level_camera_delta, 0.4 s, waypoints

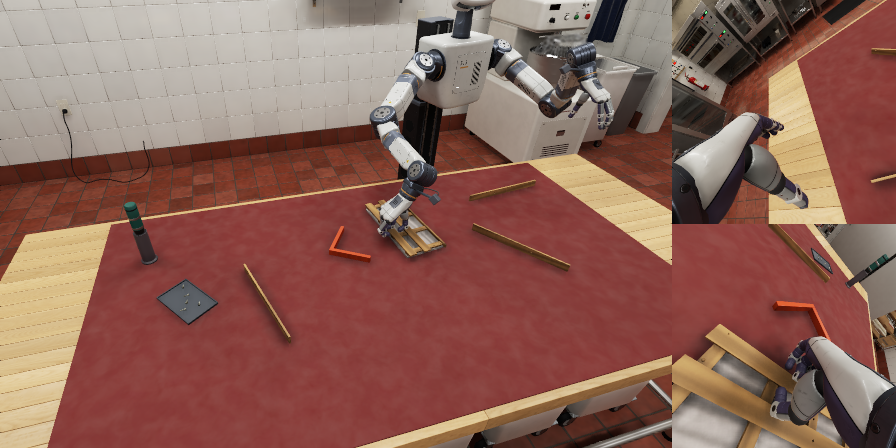R 188 822 1058, 6 100 6, -91 8 -40, 17, tips 17 24 106, 17 69 108, 7 43 72, -10 41 64, -21 39 58. L 889 558 1376, 0 100 0, -51 0 86, 96, tips 15 12 123, 21 -106 124, 4 -106 125, -13 -107 122, -28 -104 102. Base. Camera 833, 0 59 81, 100 0 0

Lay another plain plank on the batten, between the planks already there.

R500496500500500500501t500500500i500500500m500501502r500500502l500500502 B500500500
